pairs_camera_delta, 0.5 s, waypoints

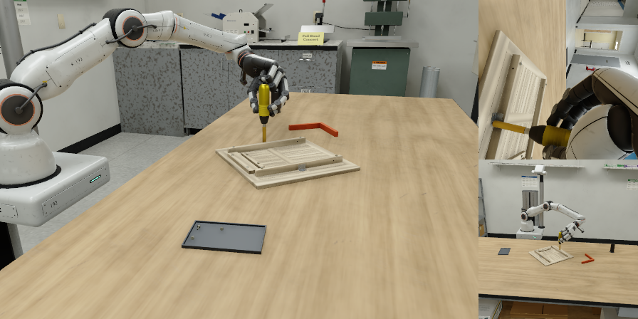R 76 -156 1224, -18 83 -53, 96 4 -26, 24, tips 21 44 176, 34 90 178, 8 90 178, -14 61 79, -31 59 72. Base. Camera 1167, -1 -94 -34

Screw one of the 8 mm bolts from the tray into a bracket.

position x=-1 y=+5 z=+2 rotation rx=+0.2 ry=+0.8 rz=+0.4 grip=-15 thumb thumb_x=+5 thumb_y=+34 thumb_z=-13 index index_x=-3 index_y=-16 index_z=-6 middle middle_x=+0 middle_y=-18 middle_z=-8 ring ring_x=+0 ring_y=+0 ring_z=+1 little little_x=+1 little_y=+0 little_z=+1 | base forward=+0 left=+0 turn_left=+0.0
